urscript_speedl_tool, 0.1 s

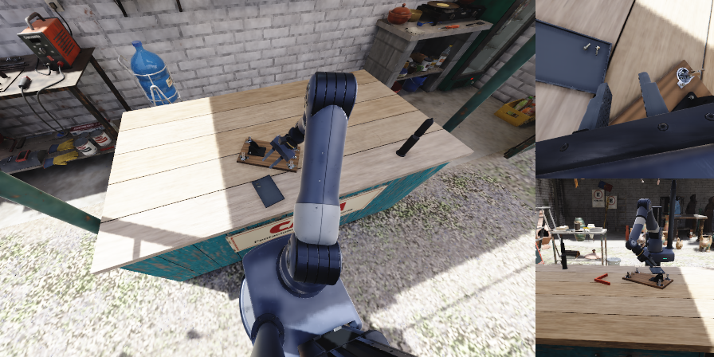R 2 633 526, -68 69 -25, -69 -47 55, 36. Base. Camera 1469, 0 82 57, 100 0 0

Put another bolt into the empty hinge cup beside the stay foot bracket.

speedl(in_tool([0.033, -0.034, 0.010, -0.29, 0.14, 0.63]), a=5)
rq_move(171)
set_base([0.000, 0.000, 0.00])
